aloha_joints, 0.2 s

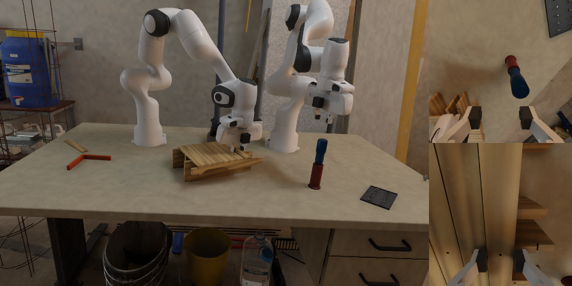R joints 34 24 19 123 -9 40 -147, 389 84 112, -7 -5 -100, -45 89 -1, 30. L joints 18 -27 -24 154 -13 52 -60, 440 395 269, 0 -1 -100, 90 43 0, 46. Camera 1473 -35 515, -94 2 -33, 0 100 5
[0.317, -0.465, -0.417, 2.680, -0.225, 0.903, -1.048, 0.57, 0.589, 0.414, 0.335, 2.145, -0.165, 0.696, -2.572, 0.38]

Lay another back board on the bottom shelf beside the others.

[0.317, -0.465, -0.417, 2.680, -0.225, 0.903, -1.048, 0.57, 0.588, 0.414, 0.334, 2.147, -0.165, 0.692, -2.574, 0.26]
